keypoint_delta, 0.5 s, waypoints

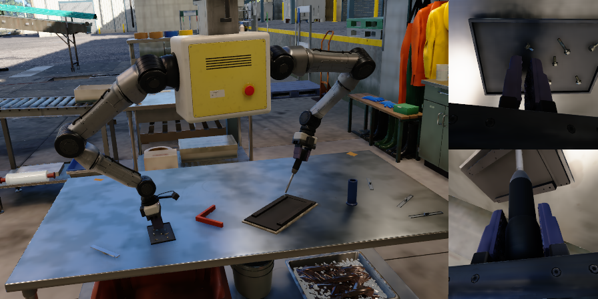R 309 621 1764, -30 87 -38, 84 44 34, 35. L -305 790 1510, 19 98 2, 12 0 -99, 8. Base. Camera 819, -2 31 95, 100 5 0

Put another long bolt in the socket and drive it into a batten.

R500499500529516512471485489 L500512501500499495499499504 B500500500
